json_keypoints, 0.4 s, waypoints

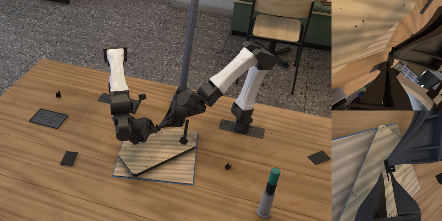R 297 -30 101, -33 57 -75, 5 81 59, 15. L 271 -8 105, -3 -83 -56, 34 -54 77, 1. Camera 1355 363 1150, -73 -24 -64, -32 95 1
{"right": {"points": [336.0, -98.6, 191.1, 296.0, -44.0, 90.5, 297.9, -15.8, 111.2]}, "left": {"points": [274.4, 90.8, 172.5, 274.5, -14.2, 113.3, 267.2, -2.7, 96.8]}}

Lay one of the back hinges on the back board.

{"right": {"points": [334.4, -97.5, 190.2, 294.1, -42.7, 89.7, 296.0, -14.5, 110.5]}, "left": {"points": [274.3, 90.8, 172.4, 274.1, -13.8, 112.7, 267.4, -3.0, 97.2]}}
